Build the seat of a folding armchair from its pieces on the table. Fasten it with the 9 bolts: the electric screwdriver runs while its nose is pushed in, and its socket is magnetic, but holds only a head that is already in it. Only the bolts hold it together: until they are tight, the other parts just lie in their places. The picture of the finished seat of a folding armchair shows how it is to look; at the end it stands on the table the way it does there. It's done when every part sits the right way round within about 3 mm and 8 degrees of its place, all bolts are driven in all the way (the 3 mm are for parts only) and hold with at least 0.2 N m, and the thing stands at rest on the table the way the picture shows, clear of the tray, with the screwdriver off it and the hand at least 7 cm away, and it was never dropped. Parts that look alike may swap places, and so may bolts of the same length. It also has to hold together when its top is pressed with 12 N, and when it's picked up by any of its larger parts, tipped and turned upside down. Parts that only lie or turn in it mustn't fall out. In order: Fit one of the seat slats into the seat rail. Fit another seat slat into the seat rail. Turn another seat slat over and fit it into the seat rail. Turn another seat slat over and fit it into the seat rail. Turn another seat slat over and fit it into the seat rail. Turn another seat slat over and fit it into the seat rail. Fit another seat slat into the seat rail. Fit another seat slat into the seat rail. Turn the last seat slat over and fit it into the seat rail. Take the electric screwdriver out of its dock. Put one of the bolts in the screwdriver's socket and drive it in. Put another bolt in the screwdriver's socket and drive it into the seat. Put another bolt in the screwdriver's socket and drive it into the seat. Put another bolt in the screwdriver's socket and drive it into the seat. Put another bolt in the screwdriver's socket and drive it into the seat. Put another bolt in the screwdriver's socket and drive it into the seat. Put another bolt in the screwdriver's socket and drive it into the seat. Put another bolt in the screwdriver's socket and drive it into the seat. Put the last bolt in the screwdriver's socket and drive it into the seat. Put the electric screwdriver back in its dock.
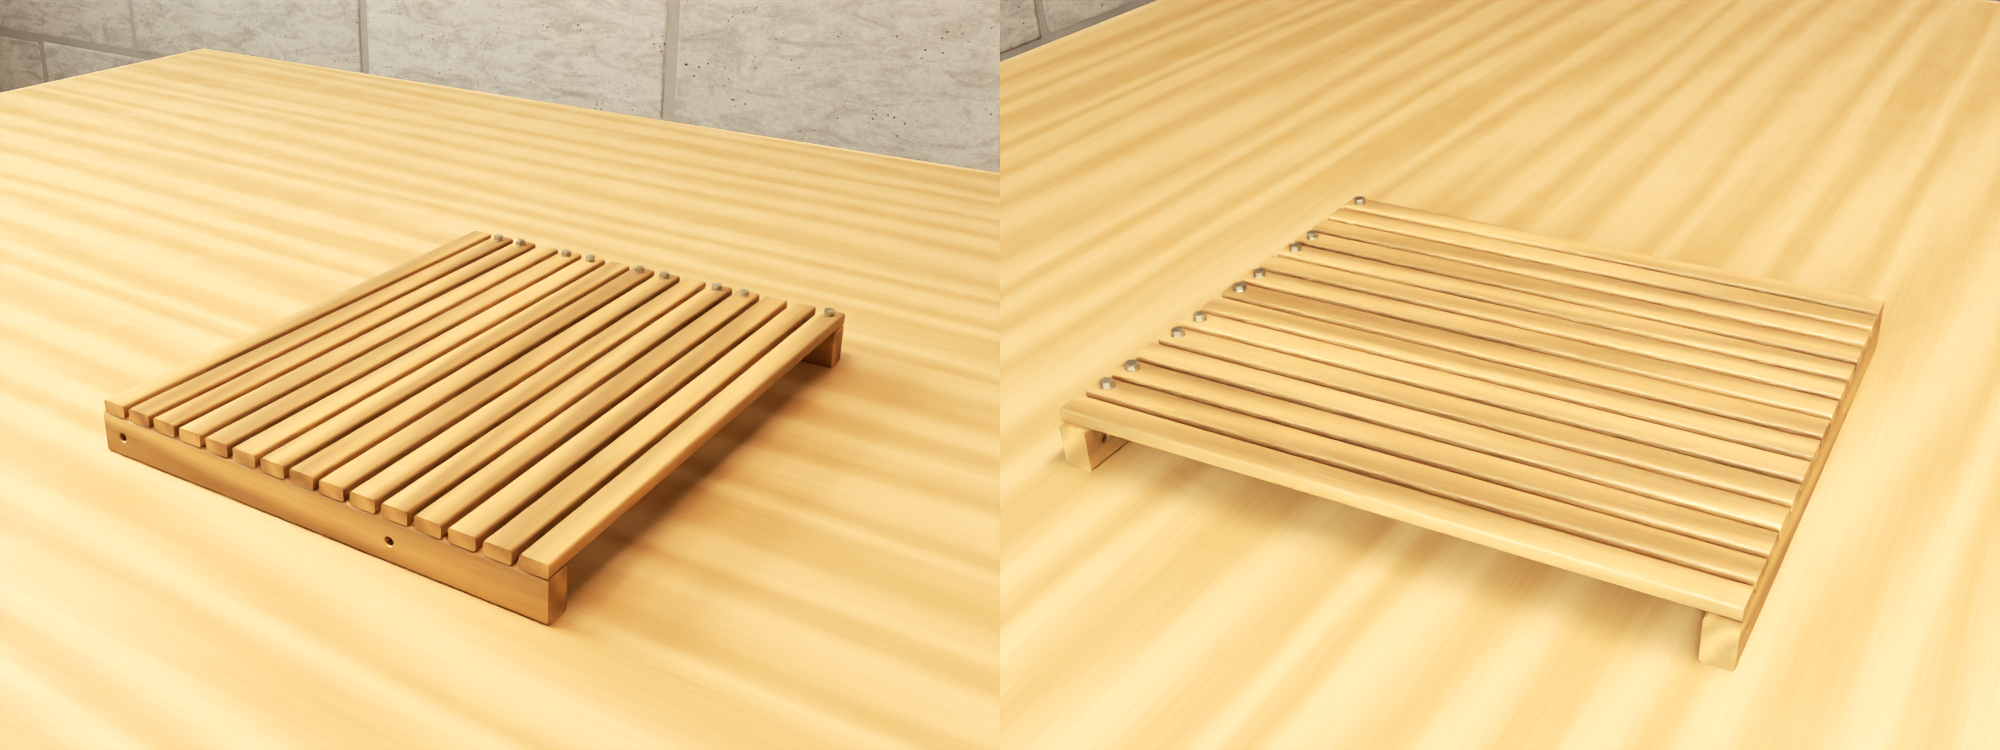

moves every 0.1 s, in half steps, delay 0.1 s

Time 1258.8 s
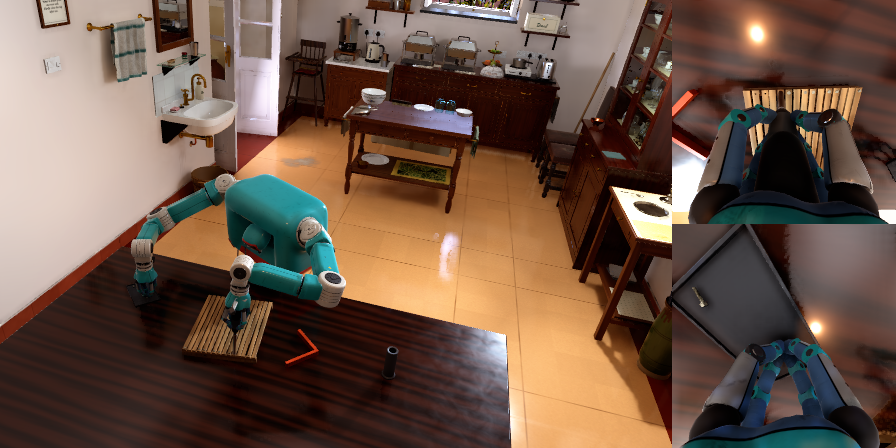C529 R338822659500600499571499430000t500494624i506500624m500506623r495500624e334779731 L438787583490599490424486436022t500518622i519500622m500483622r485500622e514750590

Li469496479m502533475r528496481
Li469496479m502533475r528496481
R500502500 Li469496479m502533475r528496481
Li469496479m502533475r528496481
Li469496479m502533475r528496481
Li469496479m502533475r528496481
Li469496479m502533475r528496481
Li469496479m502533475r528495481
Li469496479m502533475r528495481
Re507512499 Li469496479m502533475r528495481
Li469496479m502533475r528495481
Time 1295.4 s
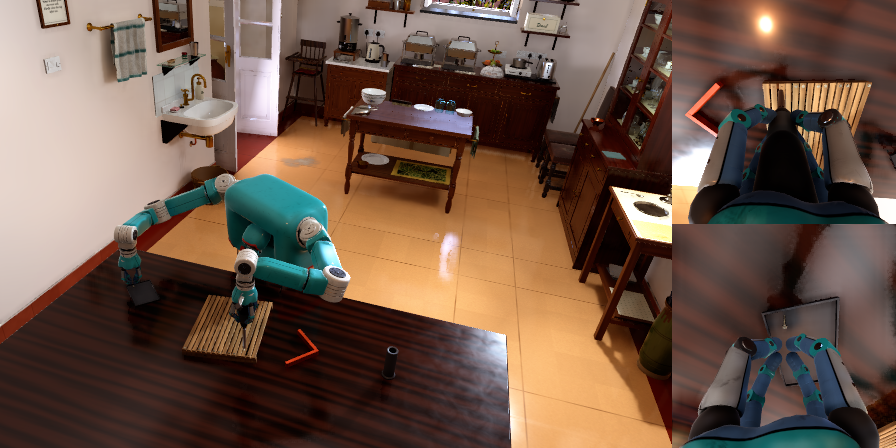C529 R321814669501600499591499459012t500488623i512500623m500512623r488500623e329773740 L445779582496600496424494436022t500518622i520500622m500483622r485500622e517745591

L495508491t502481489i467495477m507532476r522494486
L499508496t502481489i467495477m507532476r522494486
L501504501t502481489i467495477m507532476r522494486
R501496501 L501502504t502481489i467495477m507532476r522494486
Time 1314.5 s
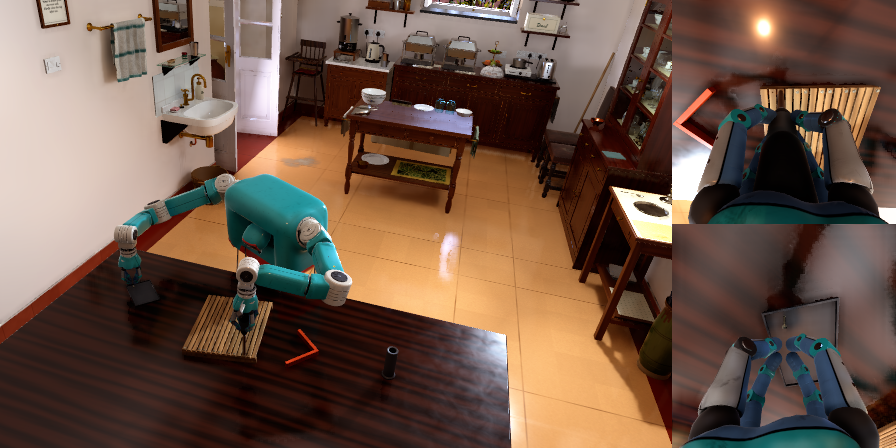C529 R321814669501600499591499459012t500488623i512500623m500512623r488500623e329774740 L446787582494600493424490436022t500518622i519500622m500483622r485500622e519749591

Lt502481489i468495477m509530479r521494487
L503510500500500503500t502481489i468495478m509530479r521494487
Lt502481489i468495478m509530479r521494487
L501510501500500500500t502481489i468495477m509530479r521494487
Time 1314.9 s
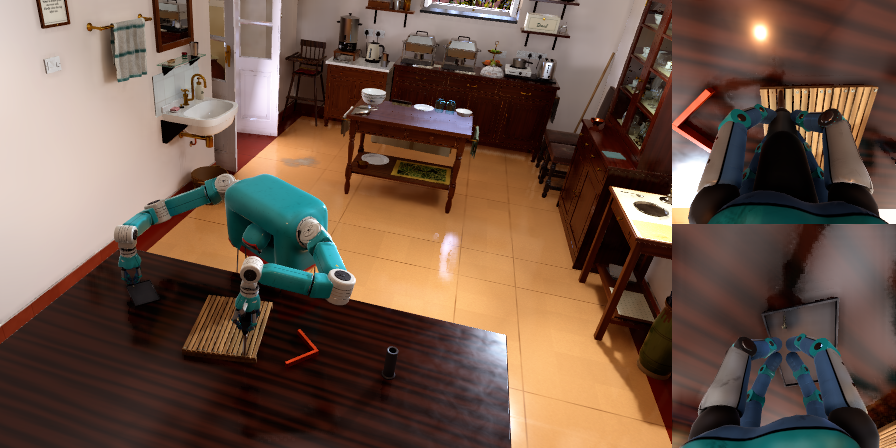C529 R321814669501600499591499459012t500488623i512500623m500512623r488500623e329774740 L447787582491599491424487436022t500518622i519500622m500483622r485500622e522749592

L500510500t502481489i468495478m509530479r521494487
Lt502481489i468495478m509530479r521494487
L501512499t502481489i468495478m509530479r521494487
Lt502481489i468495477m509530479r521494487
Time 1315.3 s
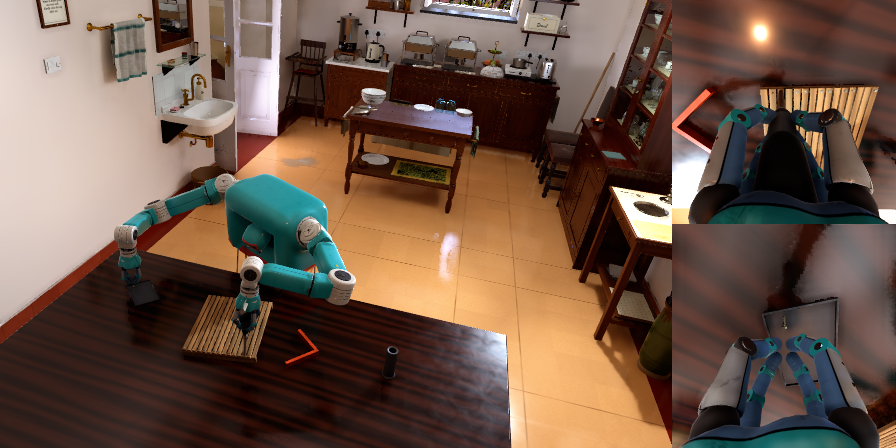C529 R321814669501600499591499459012t500488623i512500623m500512623r488500623e329774740 L447787582491599491424487436022t500518622i519500622m500483622r485500622e522749592

L500510500t502481490i468495478m509530480r521494488
Lt502481489i468495478m509530479r521494487
Lt502481489i468495478m509530479r521494487
Lt502481489i468495478m509530479r521494487
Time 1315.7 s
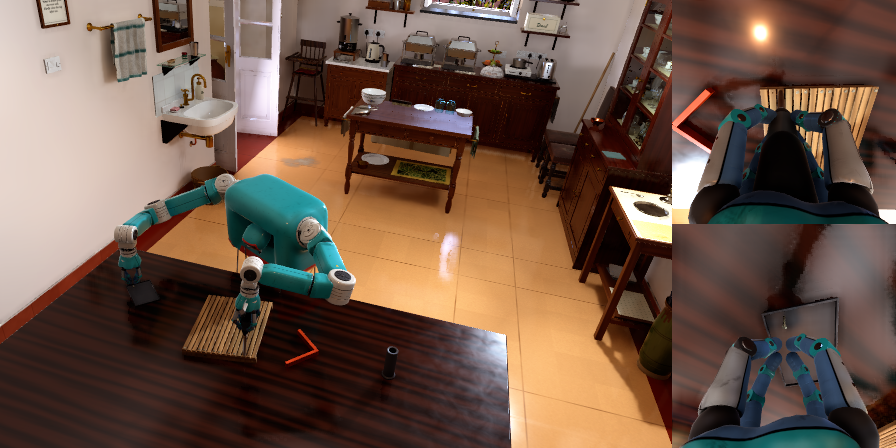C529 R321814669501600499591499459012t500488623i512500623m500512623r488500623e329774740 L447787582491599491424487436022t500518622i519500622m500483622r485500622e522749592

L501512499t502481489i468495478m509530479r521494487
Lt502481489i468495478m509530479r521494487
L500510500t502481489i468495477m509530479r521494487
Lt502481489i468495477m509530479r521494487
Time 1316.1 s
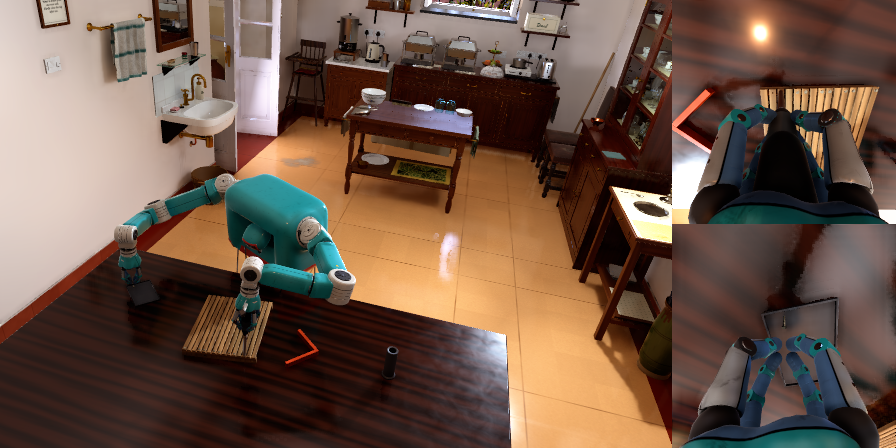C529 R321814669501600499591499459012t500488623i512500623m500512623r488500623e329774740 L447788582491599491424487436022t500518622i519500622m500483622r485500622e522749592

Lt502481489i468495478m509530479r521494487
L501510499t502481489i468495477m509530479r521494487
Lt502481489i468495478m509530479r521494487
Lt502481489i468495477m509530479r521494487
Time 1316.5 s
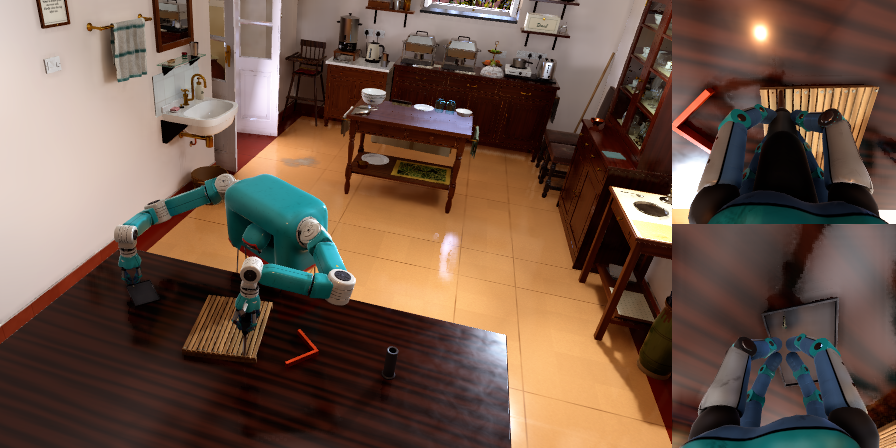C529 R321814669501600499591499459012t500488623i512500623m500512623r488500623e329774740 L447788582491599491424487436022t500518622i519500622m500483622r485500622e522749592

L500512500t502481489i468495477m509530479r521494487
Lt502481490i468495478m509530480r520494488
L500510500t502481489i468495478m509530479r521494487
Lt502481489i468495478m509530479r521494487
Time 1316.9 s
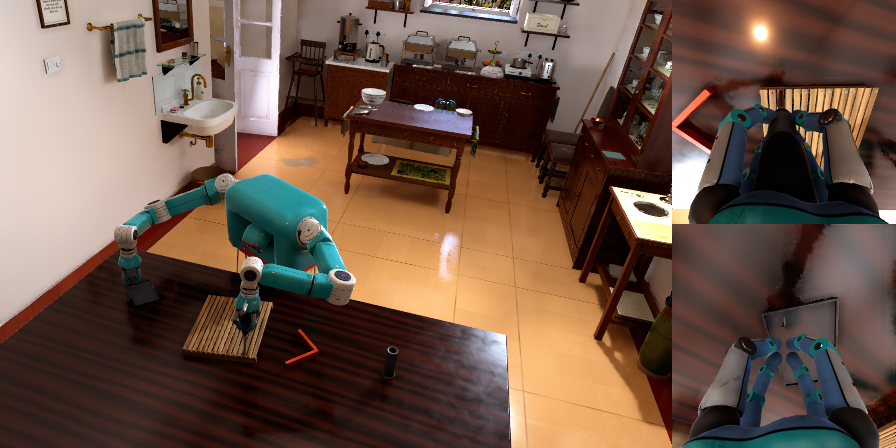C529 R321814669501600499591499459012t500488623i512500623m500512623r488500623e329774740 L447788582491599490425487436022t500518622i519500622m500483622r485500622e522749592

Lt502481489i468495477m509530479r521494487
Lt502481490i468495478m509530480r521494488
Lt502481489i468495477m509530479r521494487
Lt502481489i468495478m509530479r521494487
Lt502481489i468495478m509530479r521494487
Lt502481489i468495477m509530479r521494487
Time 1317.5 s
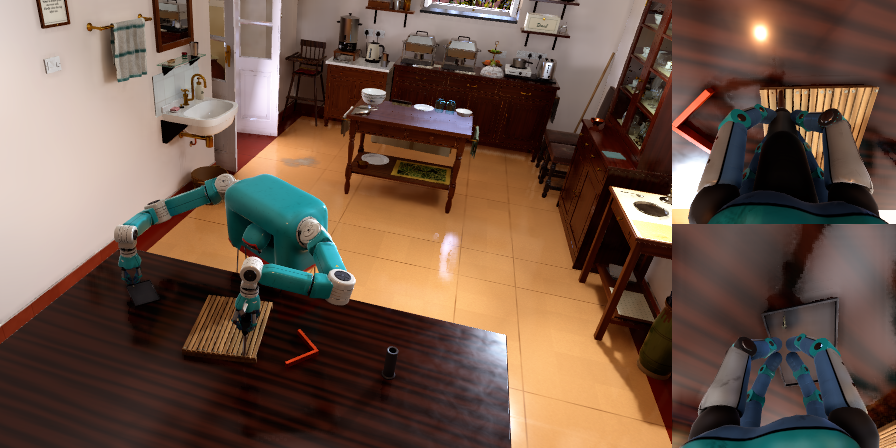C529 R321814669501600499591499459012t500488623i512500623m500512623r488500623e329774740 L447788582491599491424487436022t500518622i519500622m500483622r485500622e522749592

Lt502481489i468495477m509530479r521494487e500520500
Lt502481489i468495477m509530479r521494487
Lt502481490i468495478m509530480r521494488
Lt502486493i474494484m508524486r516494491
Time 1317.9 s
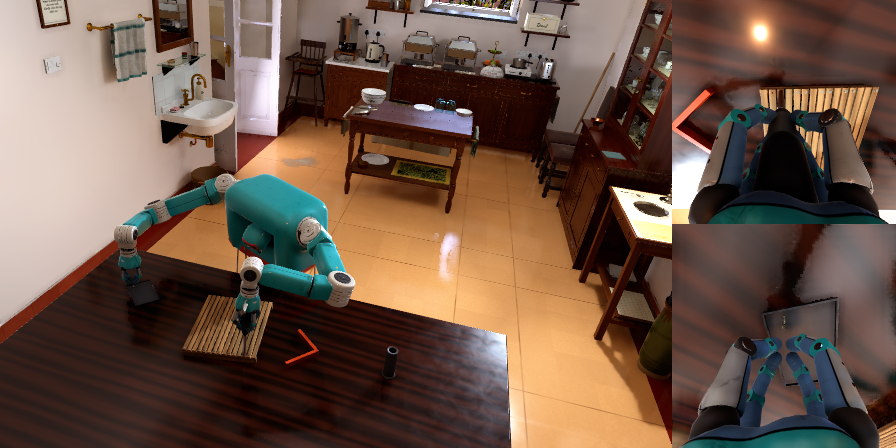C529 R321814669501600499591499459012t500488623i512500623m500512623r488500623e329774740 L447788582491599490424487436023t500519623i520500622m500483622r485500622e522751592

Lt501490496i480494489m506518491r511493494
L501512499t501493497i484495492m505514493r508494496
Lt501494497i487496494m504511495r506495497
Lt501495498i489497496m504509496r505496498
Lt501496499i491497497m503508497r504497499
L500510500i492497497m503507498r503497499
Lt500497499i493498498m503506498r503498499
Li494498498m502506498r502498499
L501512499i494498498m502505498r502498499
Li494498498m502505498r502498499
Li495498498m502505499r502498500
Lt500498499i495498498m502505499r502498500
Li495498498m502505498r502498499
Li495498498m502505498r502498499
Li495498498m502504498r501498499
Li495498499m502504499r501498500
Lt500494498i489498496m502510496r507498497
Lt500486493i479498490m502520490r519498490
Lt500478488i470498481m502530481r529498481
Lt500477486i468498479m502532478r529498479
L503508500i468498479m502531479r528498480
L503502500i468498479m502531479r528498480
L503496500i468498479m502531479r528498480
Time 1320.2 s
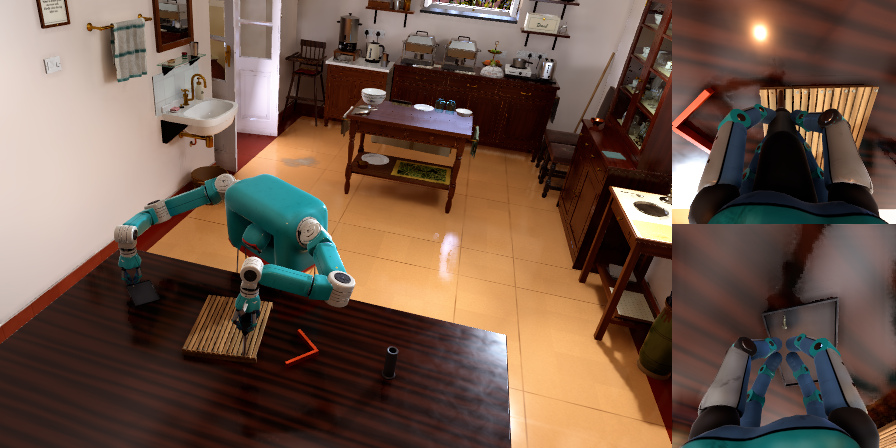C529 R321814669501600499591499459012t500488623i512500623m500512623r488500623e329774740 L447788582491599491424487436022t500518622i520500622m500483622r486500622e522751592

L503496500i468498479m502531479r528498480
Li468498479m502531479r528498480
Li468498479m502531479r528498480
Li468498479m503531479r528498480
Li468498479m503531479r528498480
Li468498479m503531479r528498480
Li468498478m503531478r528498480
Li468498478m503531478r528498480
Li468498478m503531478r528498480
Li468498478m503531478r528498480
Li468498478m503531478r528498480
Lt501478486i468498478m503531478r528498480
Lt501478486i468498478m503531478r528498480
Lt501478486i468498478m503531478r528498480
Li468498478m503531478r528498480
Li468498478m503531478r528498480
Li468498478m503531478r528498480
Li468498478m503531478r527498480
Li468498478m503531478r527498480
Li468498478m503531478r527498480
Li468498478m503531478r527498481
Li468498478m503531478r527498481
Li468498478m503531478r527498481
Li468498478m503531478r527498481
Lt501478487i467498478m503531478r527498481
Lt501478487i467498478m503531478r527498481
Lt501478487i467498478m503531478r527498481
Lt501478487i467498478m503531478r527498481
Lt501478486i467498477m503531478r527498481
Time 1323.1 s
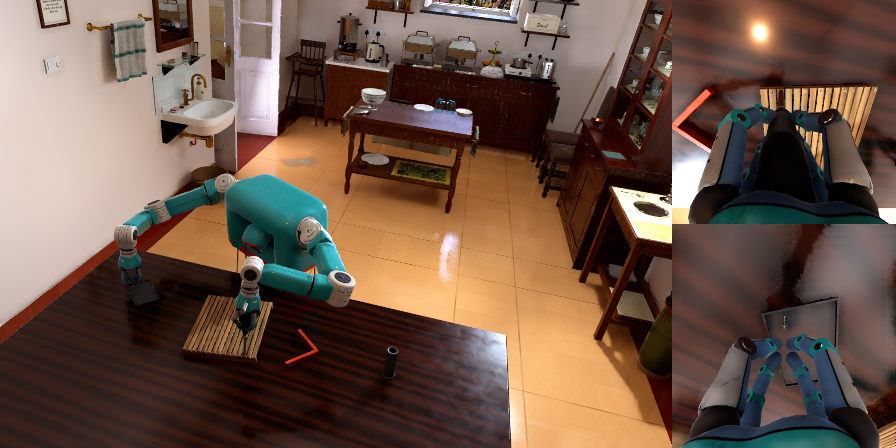C529 R321814669501600499591499459012t500488623i512500623m500512623r488500623e329774740 L447787582491599491424487436022t500518622i520500622m500483622r486500622e522750592

Lt501478486i467498477m503531478r527498481
Li467498477m503531478r527498481
Li467498477m504531478r527498481
Li467498477m504531478r527498481
Lt501478487i467498478m504531478r527498482
Lt501478487i467498478m504531478r527498482
Lt501478487i467498478m504531478r527498482
Lt501478486i467498477m504531478r527498481
Lt501478486i467498477m504531478r527498481
Lt501478487i467498478m504531478r527498482
Lt501478487i467498478m504531478r527498482
Lt501478487i467498477m504531478r527498482
Lt501478487i467498477m504531478r527498482
Lt501478487i467498477m504531478r527498482
Lt501478487i467498477m504531478r527498482
Lt501478487i467498477m504531478r527498482
Lt501478487i467498477m504531478r527498482
Lt501478487i467498477m504531478r527498482
Lt501478487i467498477m504531478r527498482
Lt501478487i467498477m504531478r526498482
Lt501478487i467498477m504531478r526498482
Lt501478487i467498477m504531478r526498482
Lt501478487i467498477m504531478r526498482
Lt501478487i467498477m504531478r526498482
Lt501478487i467498477m504531478r526498482
Lt501478487i467498477m504531478r526498482
Lt501478487i467498477m504531478r526498482
Lt501478487i467498477m504531478r526498482
Lt501478487i467498477m504532478r526498482
Lt501478487i467498477m504532478r526498482
Lt501478487i467498477m504532478r526498482
Lt501478487i467498477m504532478r526498482
Lt501478487i467498477m504532478r526498482
Lt501478487i467498477m504532478r526498483
Lt501478487i467498477m504532478r526498483
R500502503t500501500r501500500 Lt501478487i467498477m504532478r526498483
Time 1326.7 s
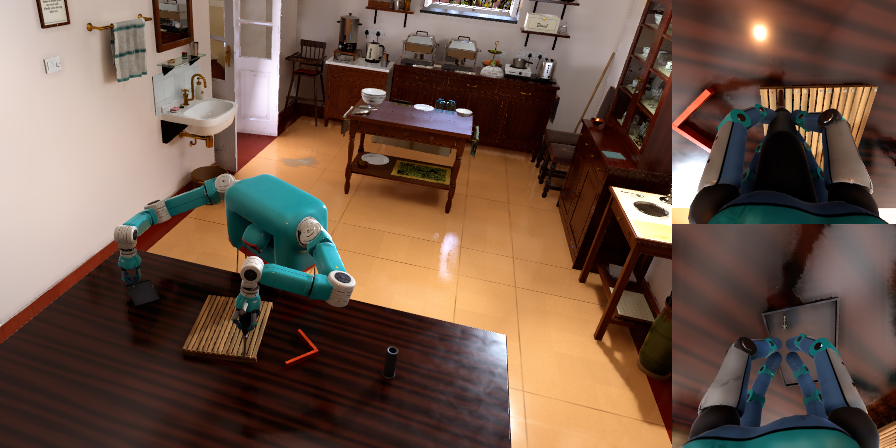C529 R321814669501600499591499459012t500488623i512500623m500512623r488500623e329774740 L447787582491599491424487436022t500518622i520500622m500483622r486500622e522750592

R500514511t500504498i494500497m500494497r506500497 Lt501478487i467498477m504532478r526498483
R497522517t500508496i488500494m500489494r512500494 Lt501478487i467498477m504532478r526498483
R497522514t500510494i485500491m500485491r515500491 Lt501478487i467498477m504532478r526498483
R498518507t500507496i488500493m500488493r512500493 Lt501478486i467498477m505532477r526498482
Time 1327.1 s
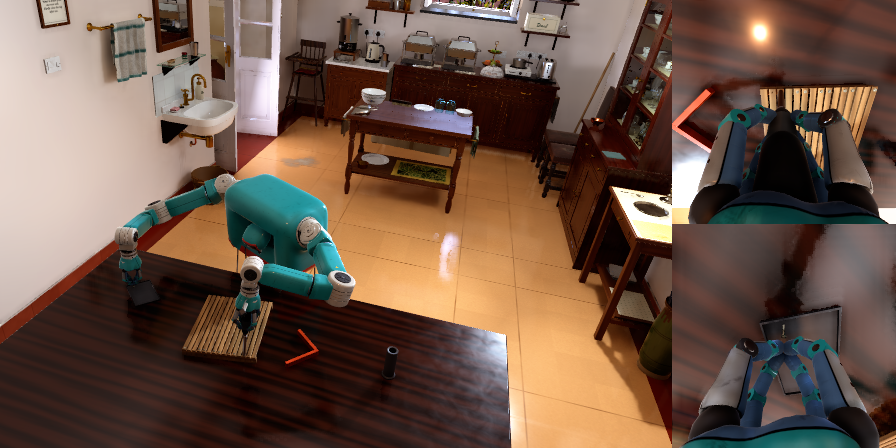C529 R320818671501600499591499459002t500492621i507500620m500508620r493500620e329775742 L447787582491599491424487436022t500518622i520500622m500483622r486500622e522750592

R500514503i490500494m500489494 Lt501478486i467498477m505532477r526498482
R501512501r510500494 Lt501478487i467498477m505532478r526498483
Lt501478487i467498477m505532478r526498483
Lt501478487i467498477m505532477r526498483
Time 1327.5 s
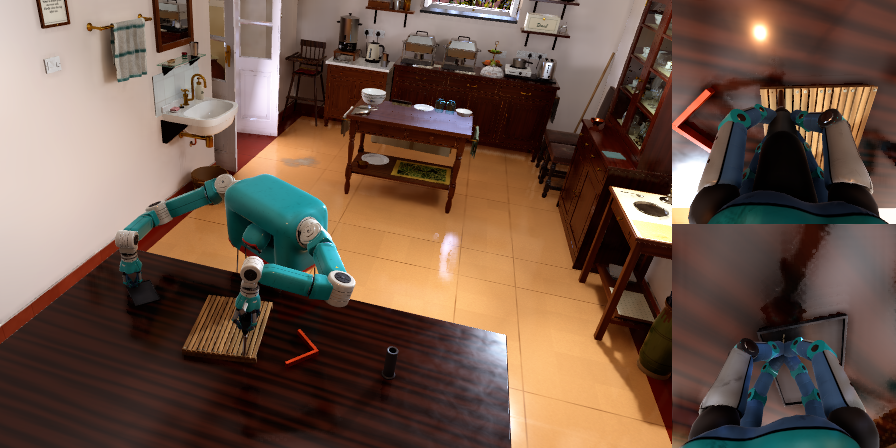C529 R320821672501600499591499459001t500493620i506500620m500507620r494500620e329777743 L447787582491599491424487436022t500518622i520500622m500483622r486500622e522750592

Rt500506497 Lt501478487i467498477m505532477r526498483
Lt501478487i467498477m505532478r526498483
Lt501478487i467498477m505532477r526498483
Ri490500494 Lt501478487i467498477m505532477r526498483
Lt501478487i467498477m505532477r526498483
R501498501 Lt501478487i467498477m505532477r526498483
Lt501478487i467498477m505532477r525498483
R500500500 Lt501478487i467498477m505532477r525498483
R501500499 Lt501478487i467498477m505532477r525498483
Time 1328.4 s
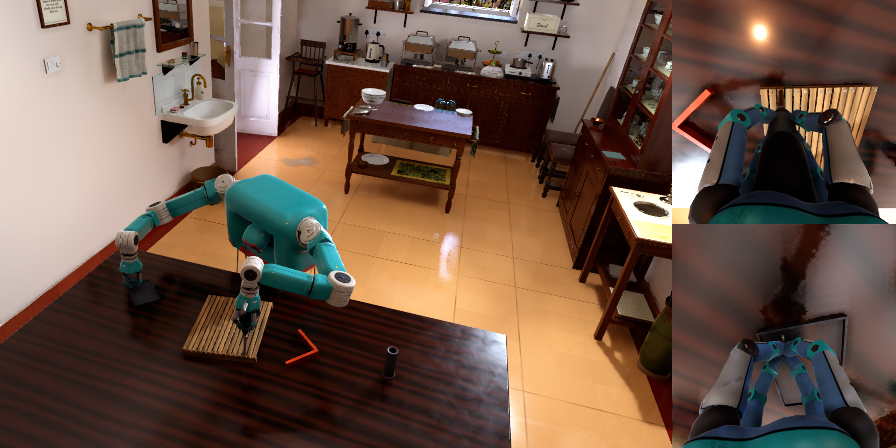C529 R320822672501600499591499459001t500493621i506500620m500507620r494500620e329777743 L447787582491599491424487436022t500518622i520500622m500483622r486500622e522750592

Lt501478487i467498477m505532477r525498483
R501498501 Lt501478487i467498477m505532477r525498483
R500500500 Lt501478487i467498477m505532477r525498483
R500500500t500505497i491500495m500491495r509500495 Lt501478487i467498477m505532477r525498483
